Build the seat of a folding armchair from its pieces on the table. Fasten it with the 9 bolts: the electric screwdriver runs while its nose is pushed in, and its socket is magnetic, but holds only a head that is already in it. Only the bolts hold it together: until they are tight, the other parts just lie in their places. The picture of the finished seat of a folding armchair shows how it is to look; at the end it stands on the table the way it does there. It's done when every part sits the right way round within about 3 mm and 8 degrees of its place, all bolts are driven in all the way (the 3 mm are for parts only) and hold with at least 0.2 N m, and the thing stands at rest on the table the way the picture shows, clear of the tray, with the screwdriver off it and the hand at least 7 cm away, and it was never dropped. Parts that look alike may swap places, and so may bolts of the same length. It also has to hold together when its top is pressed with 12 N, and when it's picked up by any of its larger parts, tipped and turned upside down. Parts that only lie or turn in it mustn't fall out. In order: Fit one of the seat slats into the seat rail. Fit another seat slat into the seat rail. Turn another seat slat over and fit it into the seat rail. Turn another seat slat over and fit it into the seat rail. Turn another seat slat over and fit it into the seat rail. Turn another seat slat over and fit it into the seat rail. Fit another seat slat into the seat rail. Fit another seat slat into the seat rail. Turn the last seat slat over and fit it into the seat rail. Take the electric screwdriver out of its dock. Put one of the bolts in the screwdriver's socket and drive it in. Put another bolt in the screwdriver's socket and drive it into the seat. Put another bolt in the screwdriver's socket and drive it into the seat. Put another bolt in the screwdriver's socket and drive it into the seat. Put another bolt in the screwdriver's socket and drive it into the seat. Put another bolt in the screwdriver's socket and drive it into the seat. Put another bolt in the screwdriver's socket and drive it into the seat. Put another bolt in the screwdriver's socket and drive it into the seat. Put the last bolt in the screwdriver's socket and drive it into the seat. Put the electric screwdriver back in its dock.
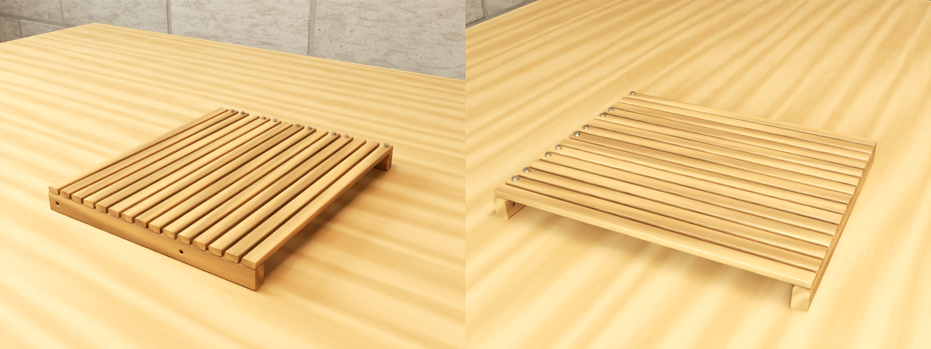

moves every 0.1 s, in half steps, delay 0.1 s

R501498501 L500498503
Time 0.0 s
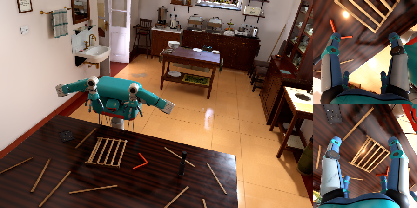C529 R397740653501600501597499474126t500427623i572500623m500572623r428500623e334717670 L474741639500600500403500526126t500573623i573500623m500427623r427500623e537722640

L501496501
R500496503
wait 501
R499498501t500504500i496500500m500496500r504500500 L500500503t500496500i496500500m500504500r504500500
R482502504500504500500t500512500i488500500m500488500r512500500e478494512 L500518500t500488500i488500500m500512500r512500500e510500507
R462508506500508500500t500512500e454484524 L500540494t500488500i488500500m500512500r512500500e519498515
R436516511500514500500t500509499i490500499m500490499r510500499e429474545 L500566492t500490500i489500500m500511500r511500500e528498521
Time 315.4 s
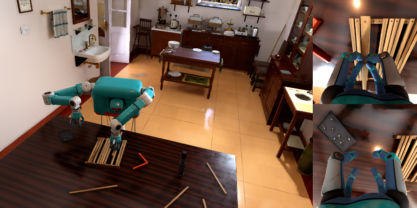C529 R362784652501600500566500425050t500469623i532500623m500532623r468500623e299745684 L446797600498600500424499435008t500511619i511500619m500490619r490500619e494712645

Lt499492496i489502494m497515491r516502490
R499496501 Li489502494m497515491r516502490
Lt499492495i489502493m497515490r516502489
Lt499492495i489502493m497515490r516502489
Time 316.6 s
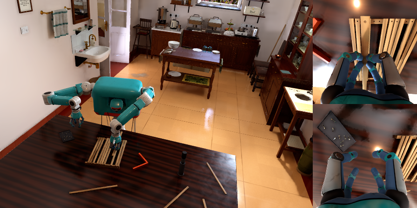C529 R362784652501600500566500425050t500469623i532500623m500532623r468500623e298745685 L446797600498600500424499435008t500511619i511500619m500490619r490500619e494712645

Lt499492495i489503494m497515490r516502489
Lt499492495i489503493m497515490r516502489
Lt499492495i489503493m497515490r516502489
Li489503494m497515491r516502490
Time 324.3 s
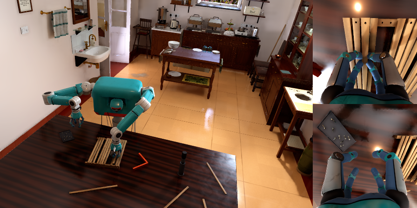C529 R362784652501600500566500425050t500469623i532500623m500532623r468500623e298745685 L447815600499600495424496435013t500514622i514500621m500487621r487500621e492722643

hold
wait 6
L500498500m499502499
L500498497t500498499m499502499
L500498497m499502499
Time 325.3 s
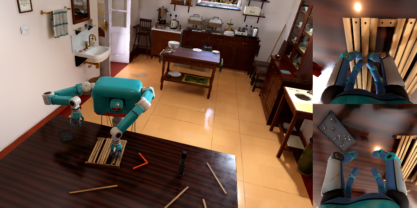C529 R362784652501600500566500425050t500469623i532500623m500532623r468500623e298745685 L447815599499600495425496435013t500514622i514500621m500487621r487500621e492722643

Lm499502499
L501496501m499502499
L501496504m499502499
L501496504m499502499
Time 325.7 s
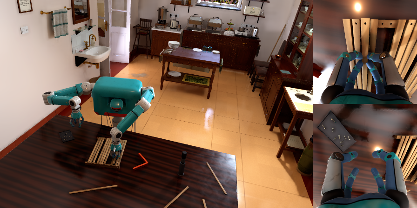C529 R362784652501600500566500425050t500469623i532500623m500532623r468500623e298745685 L447815599499600495424496435013t500514621i513500621m500487621r487500621e492723643

L498498504m499502499
Lm499502499
L499498501m499502499
L500498500m499502499
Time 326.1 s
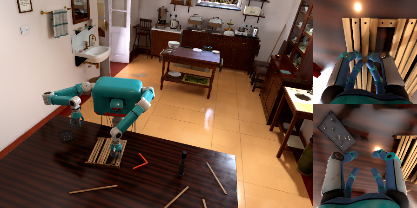C529 R362784652501600500566500425050t500469623i532500623m500532623r468500623e298745685 L447816599499600495424496435013t500514621i514500621m500487621r488500621e492723643

L500498500m499502499
L501498499m499502499
L504496499m499502499
L506496500m499502499
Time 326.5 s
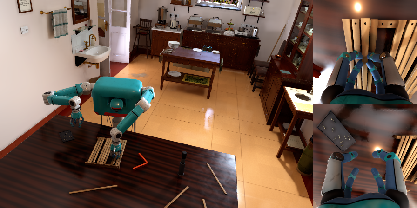C529 R362784652501600500566500425050t500469623i532500623m500532623r468500623e298745685 L447816599499600495424496435013t500514621i514500621m500487621r488500621e492723643

L504496502m499502499
L503496503m499502499
L501496504m499502499
Lm499502499
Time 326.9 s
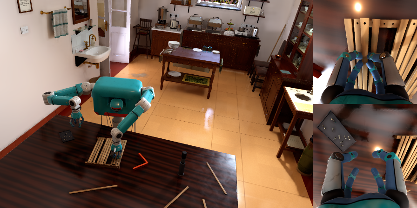C529 R362784652501600500566500425050t500469623i532500623m500532623r468500623e298745685 L448816599499600495425496435013t500514621i514500621m500487621r488500621e492723643

Lm499502499
Lm499502499
Lm499502499
Lm499502499
Lm499502499
Lm499502499
Lm499502499
Lm499502499
Lm499502499
Lm499502499r502499499
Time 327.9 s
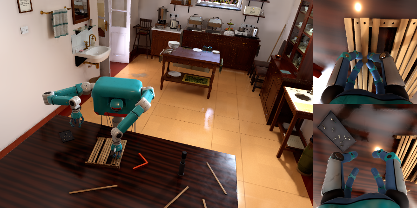C529 R362784652501600500566500425050t500469623i532500623m500532623r468500623e298745685 L448816599499600495425496435013t500514621i514500621m500487621r488500621e492723643

Lm499502499r502499499
Lm499502499r502499499
Lm499502499r502499499
Li498499500m499502500r503499499
Li498499500m499502500r503499499
Li498499499m499502499r502499499
Li498499499m499503499r502499499
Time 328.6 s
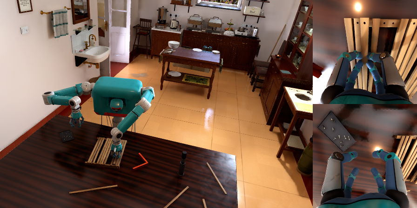C529 R362784652501600500566500425050t500469623i532500623m500532623r468500623e298745685 L448816599499600495425496435013t500514621i514500622m500487621r488500621e492723643

Lt500499500i498499499m499503499r502499499
Li498499499m499502499r502499499
Li498499499m499502499r502499499
Lt500499499i498499499m499502499r502499499
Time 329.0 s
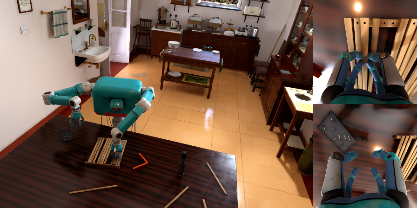C529 R362784652501600500566500425050t500469623i532500623m500532623r468500623e298745685 L448816599499600495424496435013t500514622i514500622m500488621r488500621e492723643

Li498499499m499502499r502499499
Li498499499m499502499r502499499
Li498499499m499502499r502499499
Li498499499r502499499
Li498499499r502499499
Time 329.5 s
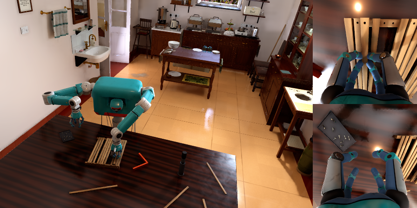C529 R362784652501600500566500425050t500469623i532500623m500532623r468500623e298745685 L448816599499600495424496435013t500514621i514500621m500488621r488500621e492723643

Li498499499r502499499
Li498499499r502499499
Li498499499r502499499
Li498499499r502499499
Li498499499r502499499
Li498499499r502499499
Li498499499r502499499
Lt500499500i498499499r502499499
Li498499499r502499499
Li498499499r502499499
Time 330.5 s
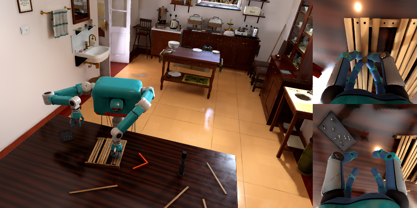C529 R362784652501600500566500425050t500469623i532500623m500532623r468500623e298745685 L448816599499600495424496435013t500514622i514500621m500488621r488500621e492723643

Li498499499r502499499
Li498499499r502499499
L497498503i498499499r502499499
L494498503
Lt500499500i499500500m500501500r501500500
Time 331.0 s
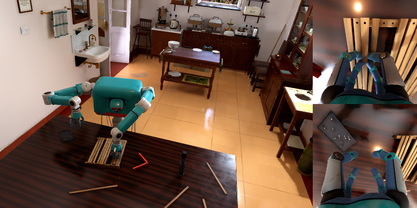C529 R362784652501600500566500425050t500469623i532500623m500532623r468500623e298745685 L447816599499600495424496435013t500514622i514500621m500488621r488500621e492723643

Lt500501500i501500500m500499500r499500500
Lt500503500i503500500m500497500r497500500
Lt500504500i503500500m500497500r497500500
Li503500500
Li501500500m500498500r498500500
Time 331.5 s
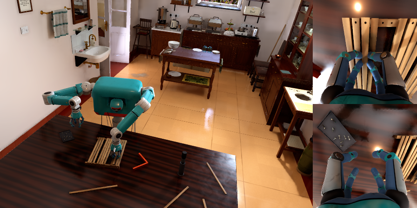C529 R362784652501600500566500425050t500469623i532500623m500532623r468500623e298745685 L447816599499600495424496435018t500517622i516500622m500485621r485500621e492723643

hold
Lt500504500i504500500m500495500r495500500
L500494503t500504501i505500501m500494501r494500501
L500486503503500500500t500504501i505500502
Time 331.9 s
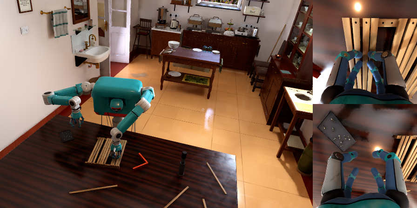C529 R362784652501600500566500425050t500469623i532500623m500532623r468500623e298745685 L447816599499600495424496435022t500518622i517500622m500483621r483500621e492723643

L500470500510500499500i504500501m500496501r496500501
L499456499514500498500t500502500
L500454500516500499500t500501500m500498501r498500501
L500462500513500499500
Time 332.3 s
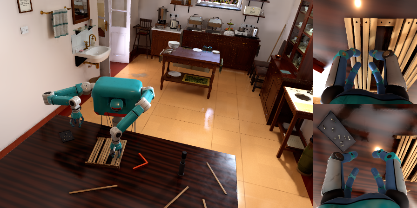C529 R362784652501600500566500425050t500469623i532500623m500532623r468500623e298745685 L447811599500600501424501434032t500523623i523500623m500477622r477500622e492722643

L500478500507500499500
hold
L500496503
hold
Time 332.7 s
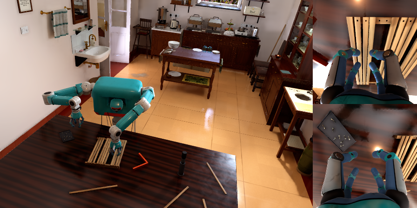C529 R362784652501600500566500425050t500469623i532500623m500532623r468500623e298745685 L447806599501600508424505435034t500523623i524500623m500476623r476500623e491723643

hold
hold
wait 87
L500486503
L500466503e500476506
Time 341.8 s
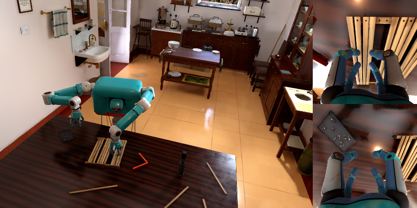C529 R362784652501600500566500425050t500469623i532500623m500532623r468500623e298745685 L447806599501600508424505435034t500523623i524500623m500476623r476500623e491723643

L501438501
L501416501
L501398499
L500394500
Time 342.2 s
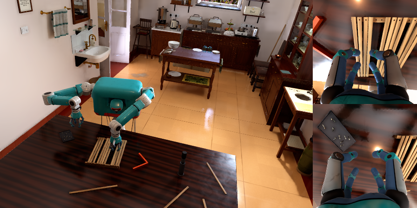C529 R362784652501600500566499425050t500469623i532500623m500532623r468500623e298746684 L447792599501600507424505435034t500523623i524500623m500476623r476500623e493715645

L499394499
L500398500
L511404500500494500500t500508500i508500500m500492500r492500500
L528420504500484500500e515456519
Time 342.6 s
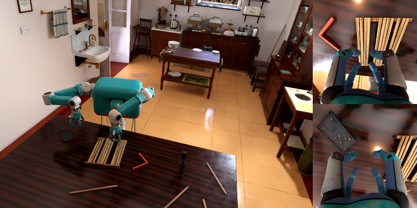C529 R362784652501600500566500425050t500469623i532500623m500532623r468500623e298746684 L447770599501600507425505434035t500524623i524500623m500476623r476500623e494705648

L549442506500472497500
L571464508499462496500
L586480507499452496500
L597490507499446496500
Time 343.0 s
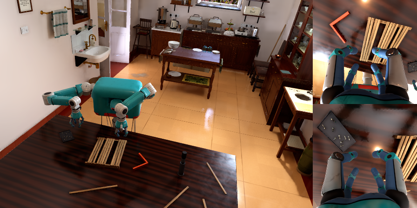C529 R362784652501600500566500425050t500469623i532500623m500532623r468500623e298746684 L460760600501600507442506419050t500531623i531500623m500469623r469500623e501696653

L603496507497444497500
L606498507497444497500
L606498507499442496500e577490523
L604496509499442496500e581500522
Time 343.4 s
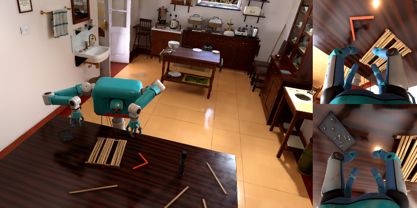C529 R362784652501600500566500425050t500469623i532500623m500532623r468500623e298746684 L482760601500600505481505402050t500531623i531500623m500468623r468500623e516690658

L604496509500444497500e579508525
L604496509500444497500e574514526
L603494507497442497500
L606496507497442497500e566518532
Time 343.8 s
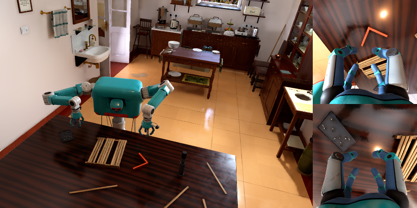C529 R362784652501600500566500425050t500469623i532500623m500532623r468500623e298746684 L505759602500600505525505403050t500531623i532500623m500468623r468500623e534692663

L607496506499442496500
L605498506500442497500e553520527
L602496506497444497500
L603498507497444497500e543520528
